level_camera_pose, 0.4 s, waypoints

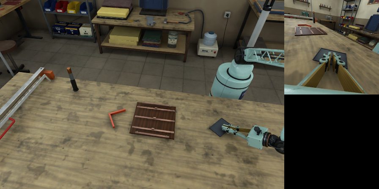R 580 1094 777, -66 40 63, 69 0 73, 6. Base. Camera 1120, 0 70 71, 100 0 0
R645773444434540563569500573006 B500500500

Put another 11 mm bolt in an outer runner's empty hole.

R645770444434541563569500573007
